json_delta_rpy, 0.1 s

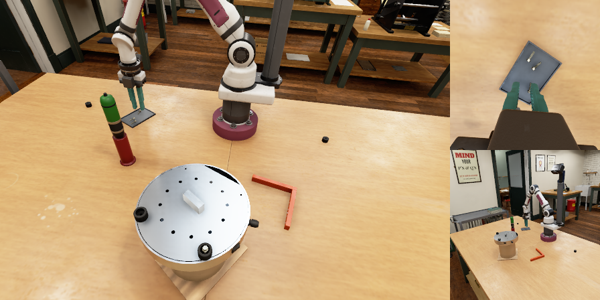R 9 -369 50, -2 -4 -100, -1 -100 4, 18. Camera 715 33 552, -72 -6 -69, -13 99 5

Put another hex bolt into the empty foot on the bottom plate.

{"arm": {"position": {"x": -5.1, "y": -2.7, "z": -5.0}, "rotation": {"roll": 0.5, "pitch": -0.6, "yaw": -1.1}}}
